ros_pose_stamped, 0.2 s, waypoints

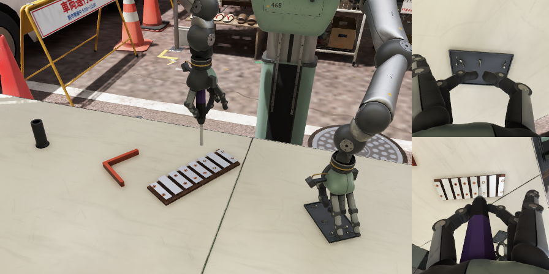R 520 -210 220, -1 1 -100, -84 55 1, 22, tips 0 -22 144, 23 87 142, 0 18 145, -23 78 145. L 664 197 52, 3 -5 -100, -86 -51 0, 6, tips 0 13 129, 23 -99 132, 0 -11 130, -23 -102 130. Base. Camera 1503 81 808, -80 -23 -56, -28 96 1
right_pose: {position: {x: 0.5204, y: -0.2099, z: 0.2198}, orientation: {x: 0.476, y: -0.879, z: -0.005, w: 0.001}}
right_gripper: {position: 0.0216}
right_thumb: {thumb_x: 0.0000, thumb_y: -0.0217, thumb_z: 0.1443}
right_index: {index_x: 0.0230, index_y: 0.0867, index_z: 0.1415}
right_middle: {middle_x: 0.0000, middle_y: 0.0176, middle_z: 0.1448}
right_ring: {ring_x: -0.0230, ring_y: 0.0777, ring_z: 0.1452}
left_pose: {position: {x: 0.6636, y: 0.1967, z: 0.0516}, orientation: {x: 0.870, y: -0.493, z: 0.024, w: 0.014}}
left_gripper: {position: 0.0061}
left_thumb: {thumb_x: 0.0000, thumb_y: 0.0127, thumb_z: 0.1287}
left_index: {index_x: 0.0230, index_y: -0.0990, index_z: 0.1324}
left_middle: {middle_x: 0.0000, middle_y: -0.0111, middle_z: 0.1305}
left_ring: {ring_x: -0.0230, ring_y: -0.1020, ring_z: 0.1297}
base: {forward: 0.0000, left: 0.0000, turn_left: 0.000}

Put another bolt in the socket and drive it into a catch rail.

right_pose: {position: {x: 0.5203, y: -0.2101, z: 0.2206}, orientation: {x: 0.476, y: -0.879, z: -0.005, w: 0.000}}
right_gripper: {position: 0.0068}
right_thumb: {thumb_x: 0.0000, thumb_y: 0.0005, thumb_z: 0.1352}
right_index: {index_x: 0.0230, index_y: 0.0887, index_z: 0.1399}
right_middle: {middle_x: 0.0000, middle_y: -0.0173, middle_z: 0.1239}
right_ring: {ring_x: -0.0230, ring_y: 0.0776, ring_z: 0.1453}
left_pose: {position: {x: 0.6632, y: 0.1983, z: 0.0350}, orientation: {x: 0.870, y: -0.492, z: 0.027, w: 0.016}}
left_gripper: {position: 0.0064}
left_thumb: {thumb_x: 0.0000, thumb_y: 0.0129, thumb_z: 0.1287}
left_index: {index_x: 0.0230, index_y: -0.1028, index_z: 0.1286}
left_middle: {middle_x: 0.0000, middle_y: -0.0107, middle_z: 0.1303}
left_ring: {ring_x: -0.0230, ring_y: -0.1016, ring_z: 0.1302}
base: {forward: -0.0001, left: -0.0001, turn_left: 0.000}
